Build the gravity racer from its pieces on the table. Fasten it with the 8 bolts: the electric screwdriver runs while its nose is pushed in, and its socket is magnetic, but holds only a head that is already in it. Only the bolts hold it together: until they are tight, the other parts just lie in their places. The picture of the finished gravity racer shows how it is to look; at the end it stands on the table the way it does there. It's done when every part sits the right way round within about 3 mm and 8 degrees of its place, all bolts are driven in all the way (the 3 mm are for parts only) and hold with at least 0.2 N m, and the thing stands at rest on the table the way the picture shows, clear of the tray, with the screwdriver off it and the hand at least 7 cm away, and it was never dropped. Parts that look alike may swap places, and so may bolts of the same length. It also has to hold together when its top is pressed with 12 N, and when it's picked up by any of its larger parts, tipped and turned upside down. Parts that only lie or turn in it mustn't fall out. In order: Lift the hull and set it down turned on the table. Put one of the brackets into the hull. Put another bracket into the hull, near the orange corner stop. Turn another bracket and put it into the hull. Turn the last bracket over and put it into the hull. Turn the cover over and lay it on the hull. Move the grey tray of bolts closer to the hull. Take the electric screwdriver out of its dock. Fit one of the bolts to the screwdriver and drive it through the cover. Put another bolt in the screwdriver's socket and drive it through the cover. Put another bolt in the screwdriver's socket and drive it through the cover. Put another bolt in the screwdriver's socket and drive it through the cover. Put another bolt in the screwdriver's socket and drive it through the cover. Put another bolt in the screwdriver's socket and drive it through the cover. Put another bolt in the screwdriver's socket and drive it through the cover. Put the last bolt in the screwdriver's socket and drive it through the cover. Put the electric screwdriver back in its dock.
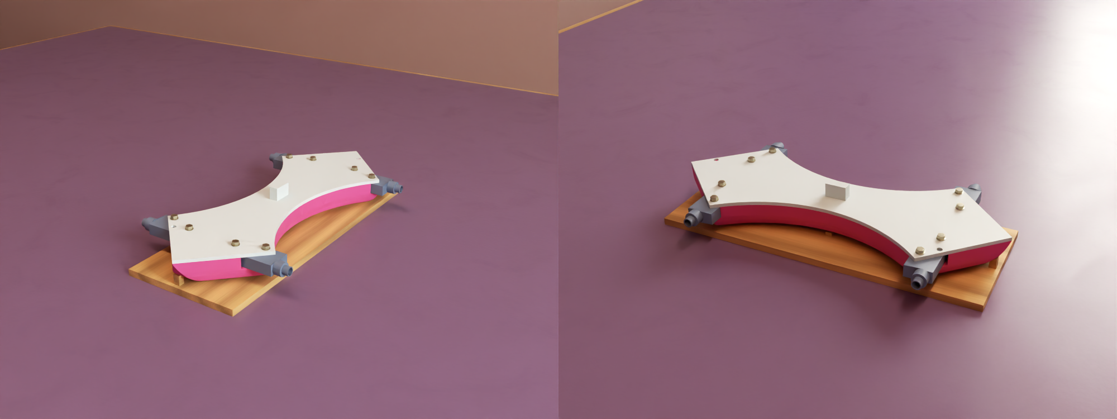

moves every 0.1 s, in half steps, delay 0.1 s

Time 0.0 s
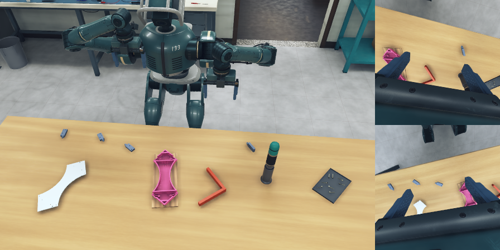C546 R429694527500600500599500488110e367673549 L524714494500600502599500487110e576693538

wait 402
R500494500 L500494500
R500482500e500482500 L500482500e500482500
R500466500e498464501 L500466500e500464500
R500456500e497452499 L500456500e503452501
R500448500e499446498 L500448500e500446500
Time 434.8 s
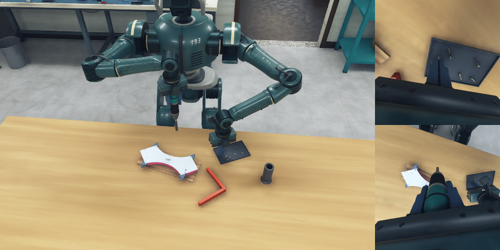C546 R475719490500600501593499537036e402674496 L526777471497600502594503533002e593694494

L436462482513464547500
L428466485517462551500
L427470492523462553500
L429476502527462554500
L433480511531464552500
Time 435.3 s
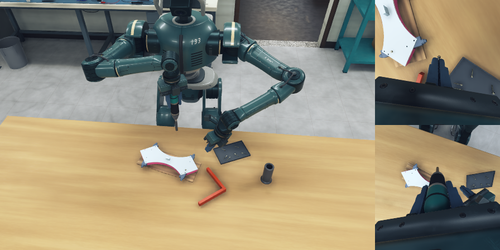C546 R475719490500600501593499537036e402674496 L509767468455589509572530563002e597697497

L433484522535468552500
L435488530538472553500
L438494539541474550500
L442498548543478551500
L445504556545482550500
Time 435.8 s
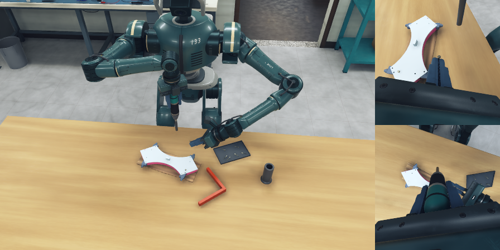C546 R475719490500600501593499537036e402674496 L491764475416553514533528590002e598711503

L450508561544486547500
L456506556536490539500
L465500541527492528500
L476498525515496515500
L487496510505500507500
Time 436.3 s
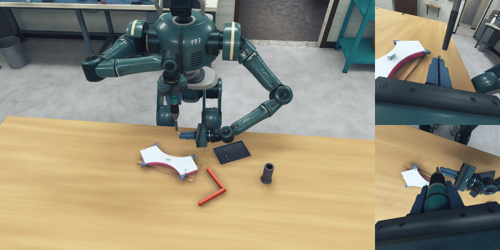C546 R475719490500600501593499537036e402674496 L478765489402512514515502599002e594732515

L494496502
hold
hold
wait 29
R502500499
R504506498
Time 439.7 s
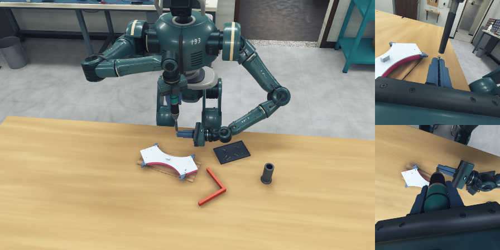C546 R475719490500600501593499537036e402674496 L477765490401509515515500599002e593734516

R504510498
R502510499
R500510500
R500512500
R500512500
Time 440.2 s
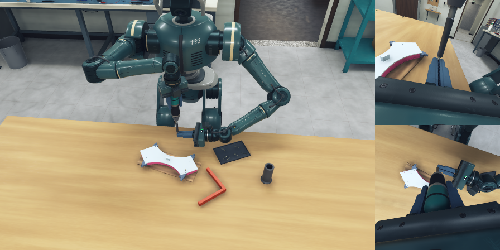C546 R476722490500600501593499537036e402676496 L477765490402509515515500599002e593734516

R500512500
R500512500
hold
hold
hold
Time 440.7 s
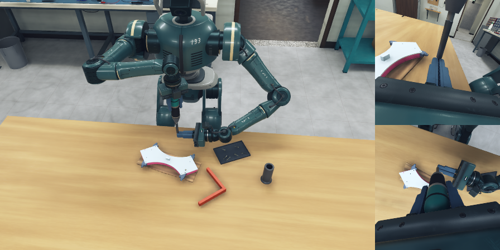C546 R476724490500600501593499537036e402676495 L477765490402510515515500599002e593734515

R500504500
R500500500
R500496500
R500492500
R500492500
